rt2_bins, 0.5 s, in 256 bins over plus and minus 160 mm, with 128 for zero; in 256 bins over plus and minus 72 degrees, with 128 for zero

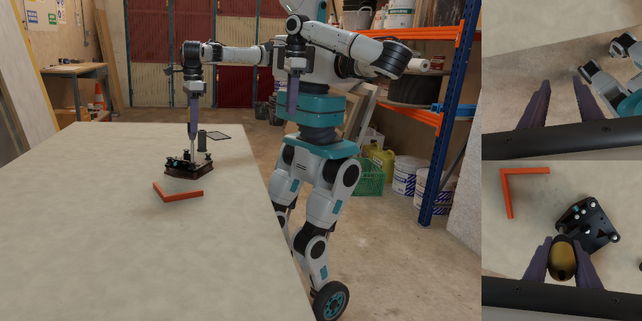R 562 -43 190, 1 0 -100, -28 -96 0, 34. L 331 200 278, 0 0 -100, -54 -84 0, 40. Base. Camera 1126 1052 491, -55 -77 -32, -82 57 4

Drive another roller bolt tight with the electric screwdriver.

0 128 128 121 128 128 128 207 128 128 128 128 128 128 175 128 128 128
